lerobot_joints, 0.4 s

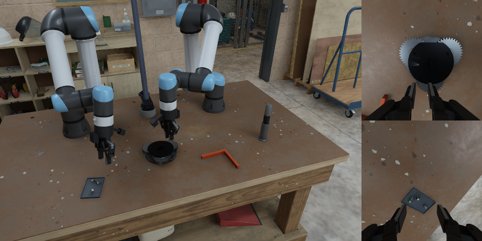R joints 6 2 128 140 100 -110, 506 -279 121, 19 -15 -97, 90 43 11, 60. L joints 33 13 112 125 90 145, 424 24 115, 1 -1 -100, -93 -37 0, 24. Camera 1419 -227 825, -81 25 -52, 30 95 -1
{"right_j1.pos": 6.0, "right_j2.pos": 2.2, "right_j3.pos": 127.6, "right_j4.pos": 140.0, "right_j5.pos": 99.9, "right_j6.pos": -109.7, "right_grip.pos": 70, "left_j1.pos": 32.9, "left_j2.pos": 12.9, "left_j3.pos": 111.7, "left_j4.pos": 125.1, "left_j5.pos": 89.8, "left_j6.pos": 144.7, "left_grip.pos": 28}

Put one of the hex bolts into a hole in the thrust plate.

{"right_j1.pos": 7.4, "right_j2.pos": 8.6, "right_j3.pos": 133.5, "right_j4.pos": 162.6, "right_j5.pos": 109.8, "right_j6.pos": -122.5, "right_grip.pos": 70, "left_j1.pos": 22.6, "left_j2.pos": 6.0, "left_j3.pos": 116.1, "left_j4.pos": 122.2, "left_j5.pos": 89.9, "left_j6.pos": 134.4, "left_grip.pos": 28}
